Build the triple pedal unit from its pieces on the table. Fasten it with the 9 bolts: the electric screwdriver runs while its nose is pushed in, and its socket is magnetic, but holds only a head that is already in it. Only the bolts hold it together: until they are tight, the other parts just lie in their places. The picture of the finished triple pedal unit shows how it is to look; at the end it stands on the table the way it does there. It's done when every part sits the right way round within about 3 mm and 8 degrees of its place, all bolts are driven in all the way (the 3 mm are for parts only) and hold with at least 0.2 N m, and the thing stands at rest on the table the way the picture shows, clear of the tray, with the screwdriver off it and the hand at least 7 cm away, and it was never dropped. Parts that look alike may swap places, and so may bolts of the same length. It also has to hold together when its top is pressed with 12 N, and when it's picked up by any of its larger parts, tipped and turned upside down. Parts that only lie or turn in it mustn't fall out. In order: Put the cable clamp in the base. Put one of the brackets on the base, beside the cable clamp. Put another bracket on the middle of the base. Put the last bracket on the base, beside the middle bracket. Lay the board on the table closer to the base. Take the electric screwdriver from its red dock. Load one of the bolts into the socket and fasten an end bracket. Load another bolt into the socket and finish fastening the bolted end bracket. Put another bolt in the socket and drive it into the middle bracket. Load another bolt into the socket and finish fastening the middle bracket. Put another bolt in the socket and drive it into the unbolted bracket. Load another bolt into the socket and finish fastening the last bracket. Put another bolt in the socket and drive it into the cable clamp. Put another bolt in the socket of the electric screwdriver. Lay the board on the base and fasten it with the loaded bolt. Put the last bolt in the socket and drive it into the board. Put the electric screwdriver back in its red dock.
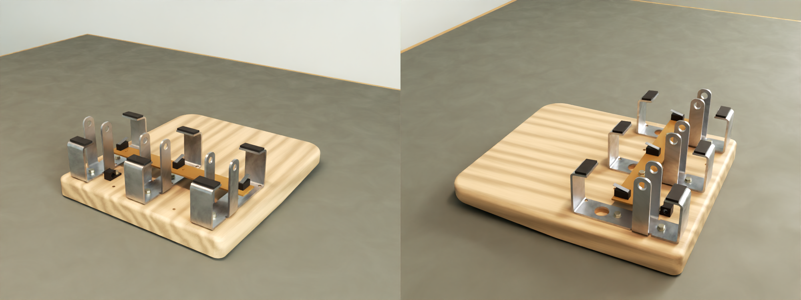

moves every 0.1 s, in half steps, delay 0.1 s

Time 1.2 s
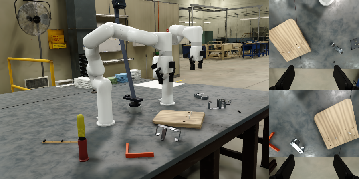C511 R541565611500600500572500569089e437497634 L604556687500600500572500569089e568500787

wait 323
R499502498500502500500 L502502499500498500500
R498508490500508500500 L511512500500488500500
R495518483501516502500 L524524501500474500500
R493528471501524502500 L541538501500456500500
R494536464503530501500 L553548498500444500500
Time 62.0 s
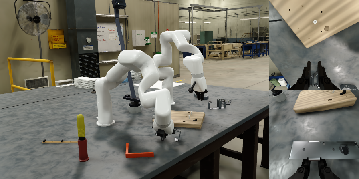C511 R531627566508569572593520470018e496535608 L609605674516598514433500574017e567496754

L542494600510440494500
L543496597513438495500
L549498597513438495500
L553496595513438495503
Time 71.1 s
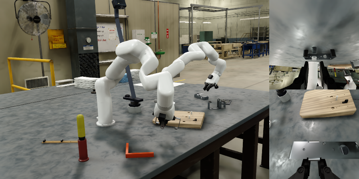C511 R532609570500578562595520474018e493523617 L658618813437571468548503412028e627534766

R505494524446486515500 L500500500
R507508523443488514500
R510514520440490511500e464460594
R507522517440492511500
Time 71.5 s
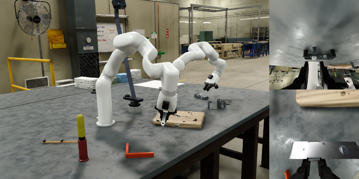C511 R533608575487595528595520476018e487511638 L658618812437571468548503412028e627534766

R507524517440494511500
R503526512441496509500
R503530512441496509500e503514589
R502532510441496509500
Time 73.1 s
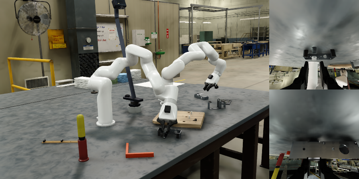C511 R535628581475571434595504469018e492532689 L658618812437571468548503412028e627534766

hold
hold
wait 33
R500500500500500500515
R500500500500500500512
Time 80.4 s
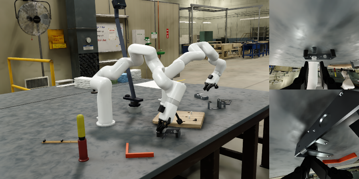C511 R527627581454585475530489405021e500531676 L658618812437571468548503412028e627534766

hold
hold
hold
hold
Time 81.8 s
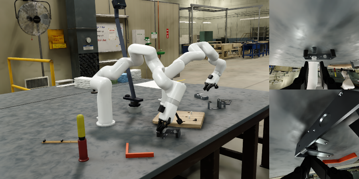C511 R527627581454585475530489405021e500531676 L658618812437571468548503412028e627534766

hold
hold
hold
hold
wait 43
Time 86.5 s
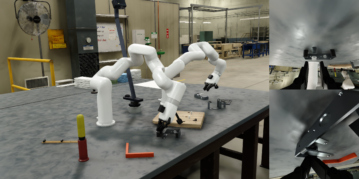C511 R527627581454585475530489405021e500531676 L658618812437571468548503412028e627534766

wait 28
R497504499500500500506
hold
R499502498501500502497
R499498498
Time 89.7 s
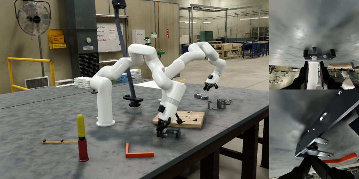C511 R527627581454585475530489405025e500531676 L658618812437571468548503412028e627534766

R499496498498500501490
R497494499500500500490
R498492501500500500475
R500488500
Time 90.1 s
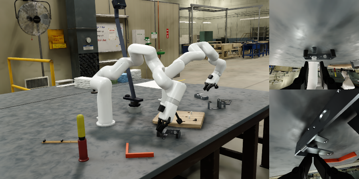C511 R527626581453585476530489405028e500531676 L658618812437571468548503412028e627534766

R501488502500500500472
R501486497
R500486500
R500484500
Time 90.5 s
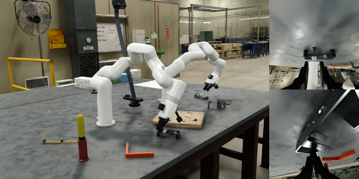C511 R527624581453585476530489405003e499530676 L658618812437571468548503412028e627534766

R500482500
R500484500
R502484499
hold
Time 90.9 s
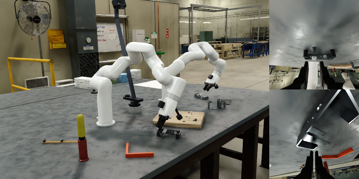C511 R527620581453585475530489405004e498528676 L658618812437571468548503412028e627534766

hold
R500500500
hold
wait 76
R500486500
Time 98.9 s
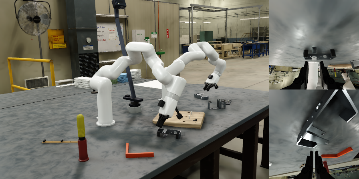C511 R527619581453585475530489405004e497528676 L658618812437571468548503412028e627534766

R500470500500504500500
R502468495500524500500e511504485
R500484489501548504500
R500496485502564506500
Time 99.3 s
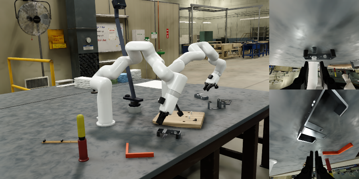C511 R527614580451585481519489402004e497527675 L658618812437571468548503412028e627534766

R500502485504570505500
R502504484503574503500e543534414
R501504480503576503505
R501504482505576502500
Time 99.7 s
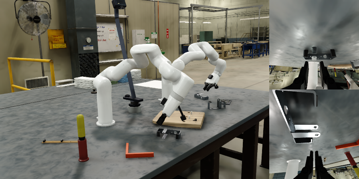C511 R528615577446583509470490405004e507533661 L658618812437571468548504412028e627534766

R501504482507574501516e515522408
R501506482507576501500
R504506483506576500513
R503504480506576500500e493508429
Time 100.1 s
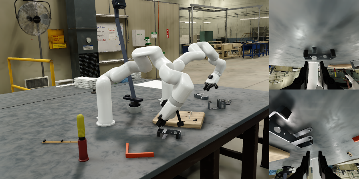C511 R528615574457582539425492434022e510538642 L658618812437571468548504412028e627534766

R506504483506574498500
R505506481506574498500
R506502478506576498500e486494460
R505504481506572498500
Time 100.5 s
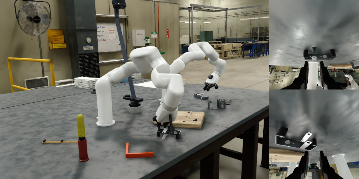C511 R529616570484581557402494481028e508538630 L658618812437571468548503412028e627534766

R506504483505566496500
R504502483503554497500
R501502487501538497500
R503500492501520497500e499498503
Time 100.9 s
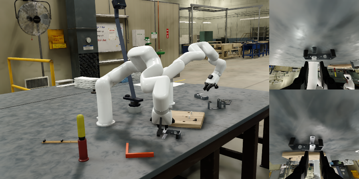C511 R531617566511579561403495524028e506536626 L658618812437571468548503412028e627534766

hold
R500500500500502500500
hold
hold
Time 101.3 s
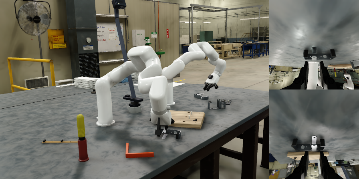C511 R531617565515579560405496530028e506536626 L658618812437571468548503412028e627534766

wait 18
R501504502
R503508507
R503516514
R505522517
R506526519500502500500
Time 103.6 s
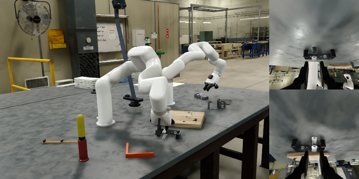C511 R531618567515579560405496530028e506536627 L658618812437571468548503412028e627534766

R506526519
R504522516
R503522514
R507520517
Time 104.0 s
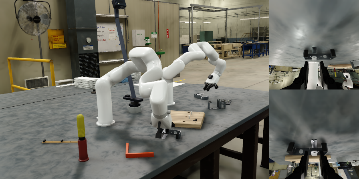C511 R532624570516579560405496531028e507537630 L658618812437571468548503412028e627534766

R503516514
R503510507
hold
hold
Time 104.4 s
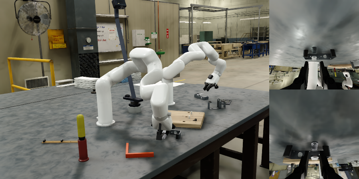C511 R533627573516579560405496531028e508537632 L658618812437571468548503412028e627534766

hold
R500498500500500500472
hold
hold
hold
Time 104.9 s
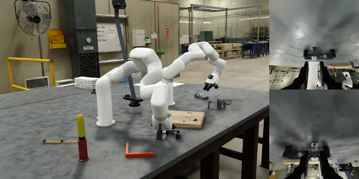C511 R533627573516579560405496531026e508537632 L658618812437571468548503412028e627534766

hold
hold
hold
hold
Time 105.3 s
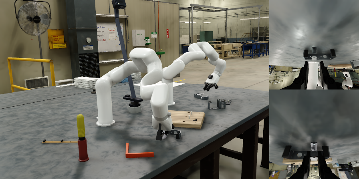C511 R533627573516579560405496531018e508537632 L658618812437571468548503412028e627534766

hold
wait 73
R501486502e501500508
R501468502
R505448502497488499500
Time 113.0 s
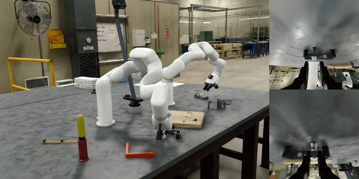C511 R533626574515579560405495531018e508537632 L658618812437571468548503412028e627534766

R505440502497474499500
R513454510497458499500
R514476509497450499500e504510500
R518490512497444499500
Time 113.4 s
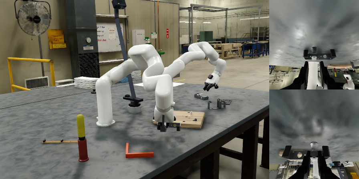C511 R534616574506580560401497515018e507534634 L658618812437571468548503412028e627534766

R518494512496442500500
R517494510496442500500
R520496512496442500500
R519496510496442500500e511514522
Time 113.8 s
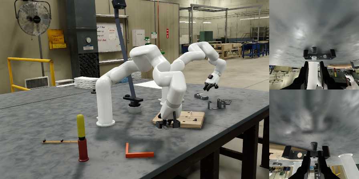C511 R538614577483582555404497473018e508536635 L658618812437571468548503412028e627534766

R519494510495442498500
R519494510494444496500
R518494508493444494500
R518494508493444494500e502498549
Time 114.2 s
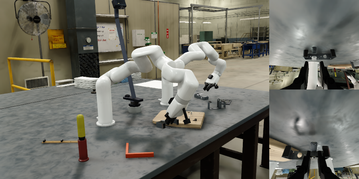C511 R541614579464584540423497436018e510538640 L658618812437571468548503412028e627534766

R518494508493446492500
R522492511492444490500
R522490511493446488500
R524492512493444483500
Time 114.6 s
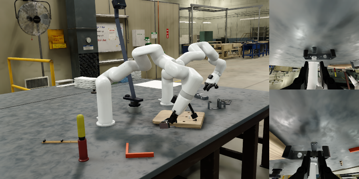C511 R545613581457588518455496411018e509536651 L658618812437571468548503412028e627534766

R522494511495446483500e477474556
R524494512496446480500
R525494514500448478500
R526490511501448476500
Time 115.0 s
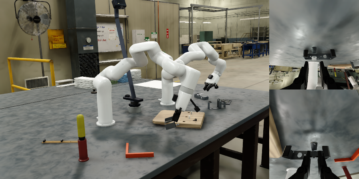C511 R550612583465594499493497400018e504530663 L658618812437571468548503412028e627534766

R524492512503450475500e464462523
R526492516507450474500
R526492516509452475500
R528492517512452471500
